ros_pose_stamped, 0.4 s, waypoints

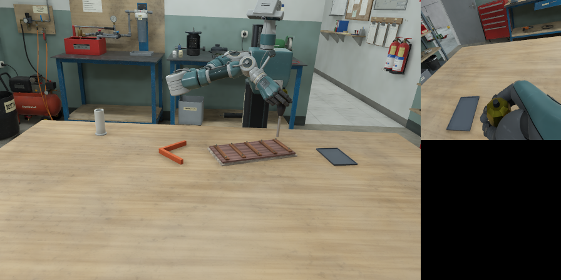R 447 32 189, -3 76 -65, 100 0 -4, 0, tips 15 40 122, 24 48 123, 6 50 124, -10 44 55, -22 42 51. Base. Camera 1684 -306 527, -92 2 -38, 1 100 4
pose: {position: {x: 0.4475, y: 0.0317, z: 0.1893}, orientation: {x: -0.650, y: -0.634, z: -0.282, w: 0.309}}
gripper: {position: 0.0000}
thumb: {thumb_x: 0.0149, thumb_y: 0.0396, thumb_z: 0.1216}
index: {index_x: 0.0238, index_y: 0.0484, index_z: 0.1232}
middle: {middle_x: 0.0062, middle_y: 0.0500, middle_z: 0.1235}
ring: {ring_x: -0.0100, ring_y: 0.0438, ring_z: 0.0552}
little: {little_x: -0.0219, little_y: 0.0420, little_z: 0.0510}
base: {forward: 0.0000, left: 0.0000, turn_left: 0.000}

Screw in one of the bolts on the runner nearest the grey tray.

pose: {position: {x: 0.4415, y: 0.0272, z: 0.1845}, orientation: {x: -0.650, y: -0.635, z: -0.281, w: 0.308}}
thumb: {thumb_x: 0.0149, thumb_y: 0.0688, thumb_z: 0.1075}
index: {index_x: 0.0204, index_y: 0.0389, index_z: 0.1188}
middle: {middle_x: 0.0045, middle_y: 0.0340, middle_z: 0.1125}
ring: {ring_x: -0.0100, ring_y: 0.0424, ring_z: 0.0566}
little: {little_x: -0.0212, little_y: 0.0413, little_z: 0.0513}
